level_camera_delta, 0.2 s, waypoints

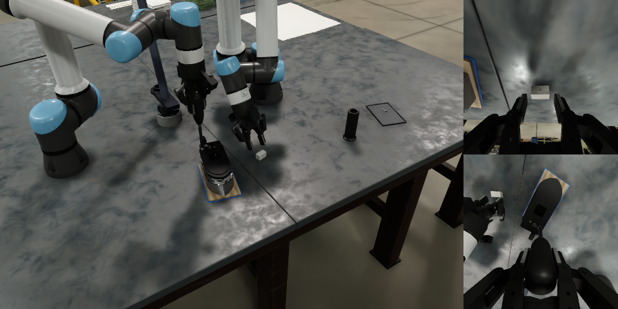R -139 619 1038, 0 100 0, -72 0 -70, 35. L 41 814 1095, 30 88 -37, 77 0 64, 45. Camera 865, -3 62 78, 100 5 0

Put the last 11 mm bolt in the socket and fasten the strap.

R502500499499500501465 L500500500
